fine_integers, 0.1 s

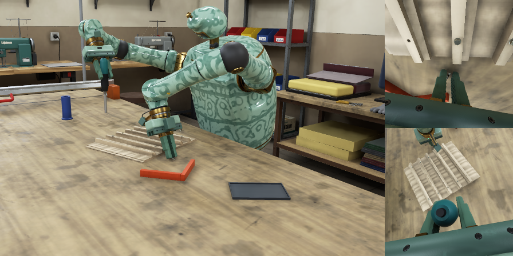R 592 -134 227, 0 60 -80, 100 0 0, 29. L 544 254 15, -4 42 -91, -100 -9 0, 11. Base. Camera 1205 1282 439, -57 -78 -26, -81 58 2
59166,-13449,22727,-18493,-18489,-6214,2949,54391,25428,1508,-20757,18966,4584,1061,0,0,0

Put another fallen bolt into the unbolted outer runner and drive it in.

59167,-13462,22775,-18491,-18490,-6208,121,54418,25519,1342,-20751,18987,4580,0,0,-23,0
